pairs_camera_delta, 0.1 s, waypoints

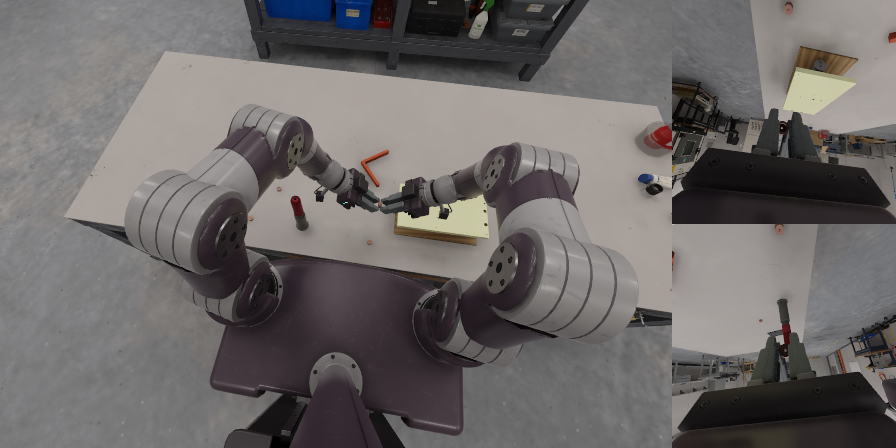R 146 -52 794, -71 18 68, -15 90 -40, 17. L 109 -57 798, 70 39 59, 16 -90 40, 18. Base. Camera 969, 0 -40 -92

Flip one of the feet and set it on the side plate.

R: position x=+0 y=+0 z=+0 rotation rx=-0.3 ry=+0.0 rz=+0.0 grip=+14 | L: position x=-1 y=+0 z=+0 rotation rx=+0.1 ry=-0.3 rz=+0.1 grip=-17 | base forward=+0 left=+0 turn_left=+0.0
